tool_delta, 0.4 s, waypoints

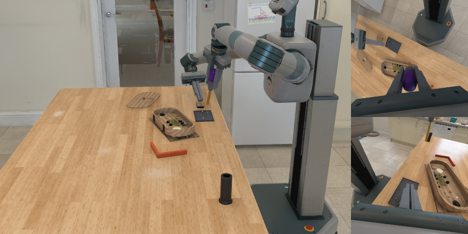R 123 711 2093, 23 61 -76, -96 0 -29, 2. L 157 534 1784, -11 93 34, 58 34 -74, 34. Base. Camera 1562, 0 36 93, 100 1 0

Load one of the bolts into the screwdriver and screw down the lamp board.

R500500499500500500501 L600367563514506496494 B500500500
